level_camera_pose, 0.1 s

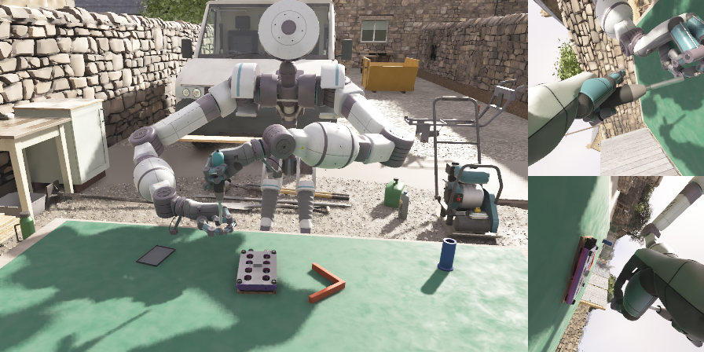R -119 563 1104, 46 14 -87, 89 -11 45, 0, tips 24 50 133, 28 65 135, 9 55 82. L -164 389 1050, -53 39 -75, 82 3 -56, 0, tips 85 -118 97, 30 -39 89, 7 -40 73. Base. Camera 689, 0 33 95, 100 0 0
R470641526546514413589489545000t500500500i500500500m500500500 L459597512447539425582503444000t500500500i500500500m500500500 B500500500

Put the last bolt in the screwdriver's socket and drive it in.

Rt500503498i500498500 L460599513447540425582504444000t498500500i501500493m500495498
